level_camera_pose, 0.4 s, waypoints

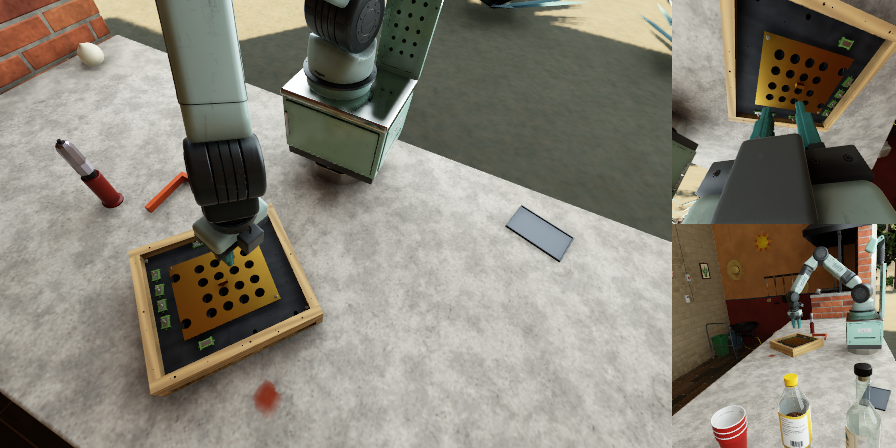R -140 466 245, -17 98 8, -61 -4 -79, 33. Camera 644, 5 84 54, 100 -6 0
R465617311483598508439496421033

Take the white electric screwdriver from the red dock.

R444610323488599509415494447043
